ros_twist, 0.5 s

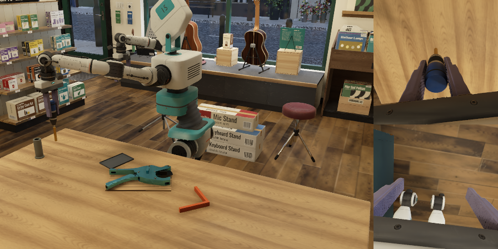R 486 -62 253, 0 0 -100, -1 -100 0, 128. L 347 696 270, 2 -1 -100, 1 100 -1, 35. Base. Camera -927 1868 868, 40 -83 -37, -90 -44 1

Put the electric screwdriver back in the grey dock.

right_twist: {linear: {x: 0.001, y: -0.001, z: -0.001}, angular: {x: 0.00, y: 0.00, z: 0.00}}
right_gripper: {position: 0.128}
left_twist: {linear: {x: 0.001, y: -0.001, z: 0.000}, angular: {x: 0.00, y: 0.00, z: 0.00}}
left_gripper: {position: 0.025}
cmd_vel: {linear: {x: 0.198, y: 0.002}, angular: {z: 0.008}}
